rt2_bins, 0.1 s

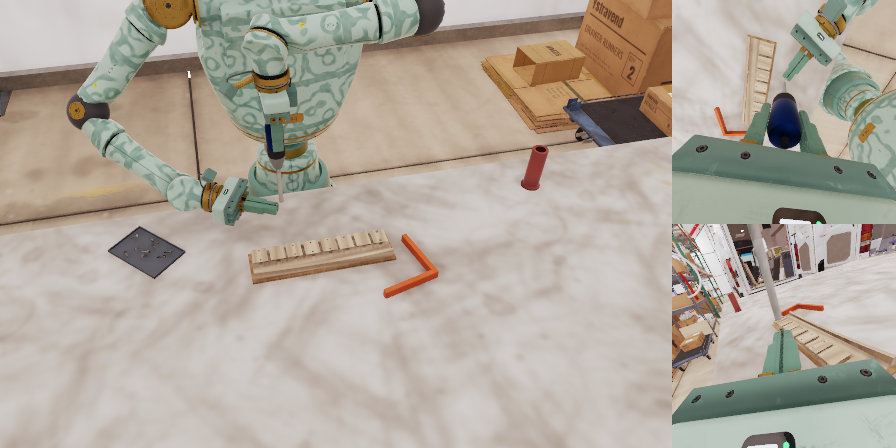R 395 -88 847, 42 91 -5, 91 -42 -1, 2. L 404 -68 1037, 0 0 -100, -100 -1 0, 37. Base. Camera 1365 -165 1711, -71 16 -69, 22 98 0

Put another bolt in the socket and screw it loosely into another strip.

0 129 131 128 128 128 128 253 128 128 128 128 128 128 192 128 128 128
